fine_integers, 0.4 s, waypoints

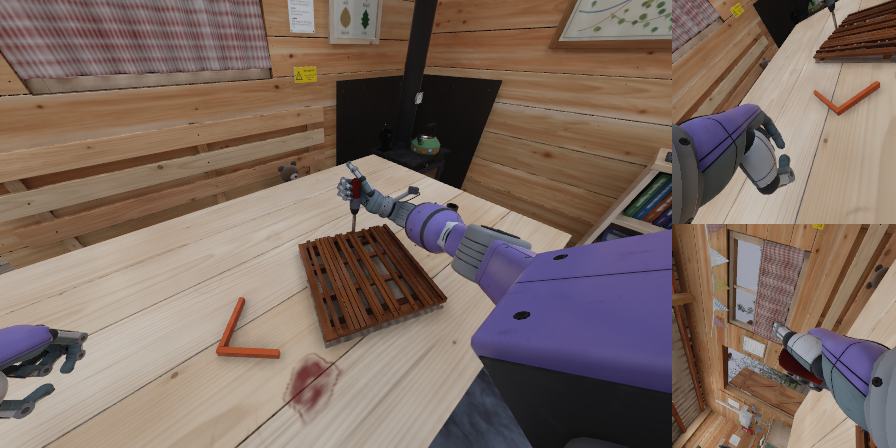R 585 -389 222, 12 93 35, 98 -16 8, 0, tips 68 94 78, 22 45 84, 5 40 78, -11 37 71. L 500 185 143, 0 1 -100, -74 68 1, 4, tips 18 -33 106, 18 -61 108, 7 -44 74, -10 -40 66. Base. Head -38 38. Camera 169 -53 517, 62 -49 -61, -62 -79 0
58527,-38935,22201,-9879,-9458,-15390,0,6785,9424,7849,2180,4493,8426,479,4003,7828,-1143,3694,7089,50048,18546,14321,-12623,28734,151,420,1766,-3292,10594,1839,-6066,10799,662,-4357,7378,-1019,-4003,6610,0,0,0,-6638,6620

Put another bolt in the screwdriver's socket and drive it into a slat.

57442,-37512,26304,-9955,-10015,-15543,0,6355,9624,7937,2225,4304,7732,498,4103,7041,-1148,3930,6462,48039,24048,14061,-17397,25902,150,459,1770,-3285,10596,1836,-6050,10798,661,-4361,7392,-1019,-4003,6619,-12,0,0,-6637,6620
